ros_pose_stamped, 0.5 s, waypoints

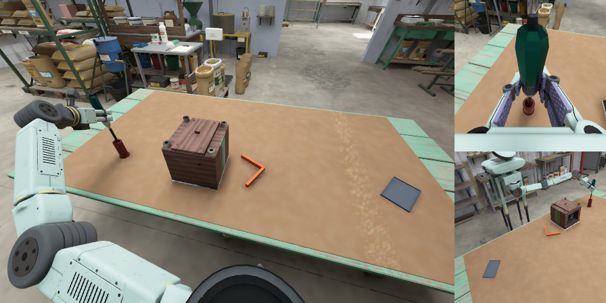R 709 659 224, 84 21 -51, 26 -97 2, 29. Base. Head 14 43. Camera 237 20 595, 71 17 -68, 24 -97 0
pose: {position: {x: 0.7094, y: 0.6589, z: 0.2241}, orientation: {x: -0.860, y: -0.116, z: -0.493, w: 0.057}}
gripper: {position: 0.0286}
base: {forward: 0.0000, left: 0.0000, turn_left: 0.000}
head: {pan: 0.242, tilt: 0.751}

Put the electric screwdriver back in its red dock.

pose: {position: {x: 0.7082, y: 0.6599, z: 0.1859}, orientation: {x: -0.860, y: -0.116, z: -0.494, w: 0.057}}
gripper: {position: 0.0000}
base: {forward: 0.0001, left: -0.0002, turn_left: 0.000}
head: {pan: 0.239, tilt: 0.751}
